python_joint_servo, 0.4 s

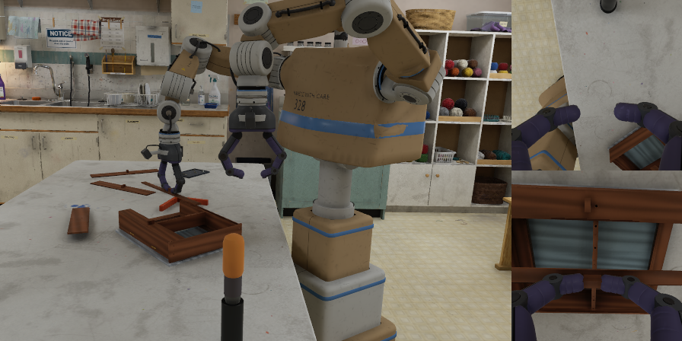R joints 104 15 -126 82 -60 17 -122, 446 -212 141, -1 -2 -100, 15 -99 1, 12, tips 0 -19 130, 0 10 131. L joints 123 16 -125 83 -73 32 -61, 449 235 285, -1 5 -100, 84 -53 -4, 32, tips 0 25 131, 0 -24 131. Torso joints 532. Base. Camera 925 980 506, -53 -82 -23, -84 54 3
right.servo_j([1.815, 0.264, -2.199, 1.426, -1.051, 0.295, -2.123])
right.gripper.move(0.012)
right.move_thumb(0.000, -0.019, 0.130)
right.move_index(0.000, 0.010, 0.131)
left.servo_j([2.142, 0.284, -2.174, 1.445, -1.272, 0.563, -1.062])
left.gripper.move(0.032)
left.move_thumb(0.000, 0.025, 0.131)
left.move_index(0.000, -0.024, 0.131)
torso.move(0.532)
base.move(0.000, 0.000, 0.000)

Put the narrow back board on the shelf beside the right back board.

right.servo_j([1.675, 0.064, -2.262, 1.042, -1.024, 0.388, -2.243])
right.gripper.move(0.000)
right.move_thumb(0.000, -0.001, 0.120)
right.move_index(0.000, -0.017, 0.108)
left.servo_j([2.142, 0.288, -2.169, 1.451, -1.273, 0.559, -1.060])
left.gripper.move(0.033)
